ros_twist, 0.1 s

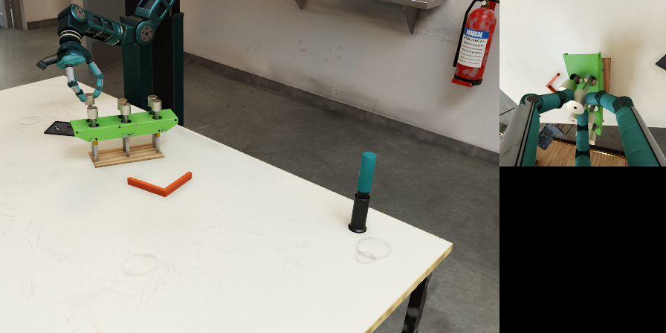R 230 -556 957, 43 1 -90, -45 87 -21, 24, tips 0 -25 151, 11 7 150, -20 11 151. Base. Camera 1596 -1465 1572, -56 69 -46, 76 65 5

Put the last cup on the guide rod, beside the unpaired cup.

twist: {linear: {x: 0.001, y: 0.004, z: -0.051}, angular: {x: -0.03, y: 0.08, z: 0.00}}
gripper: {position: 0.009}
thumb: {thumb_x: 0.000, thumb_y: 0.000, thumb_z: 0.000}
index: {index_x: 0.000, index_y: 0.000, index_z: 0.000}
middle: {middle_x: 0.000, middle_y: 0.000, middle_z: 0.000}
cmd_vel: {linear: {x: 0.000, y: 0.000}, angular: {z: 0.00}}
